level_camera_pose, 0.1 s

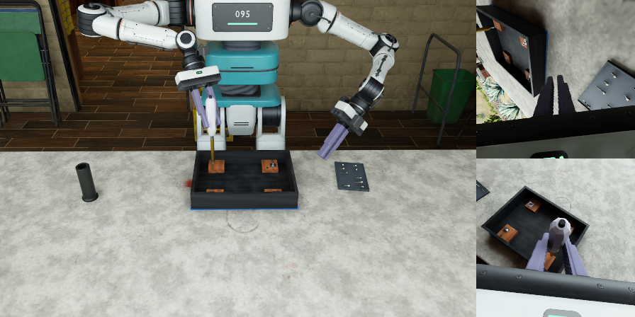R -79 587 1074, 30 77 -57, -89 0 -46, 28. L 275 709 1086, -58 70 -42, 67 70 24, 9. Base. Camera 781, 0 56 83, 100 0 0
R480647518530577443411500454028 L569677522442570458567570524009 B500500500

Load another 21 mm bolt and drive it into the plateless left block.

R480647519530577443411500454000 L570678522445573460576564513009
